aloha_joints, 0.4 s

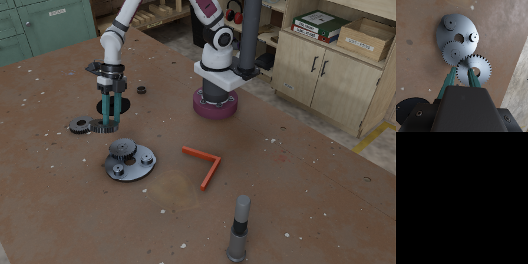R joints 14 24 119 28 30 -152, 407 -40 118, 31 18 -93, 93 13 33, 29. Camera 737 746 758, -50 -57 -65, -75 66 0
[0.250, 0.428, 2.071, 0.484, 0.527, -2.655, 0.37]

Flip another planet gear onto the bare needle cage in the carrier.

[0.004, 0.470, 2.018, 0.034, 0.602, -2.544, 0.01]
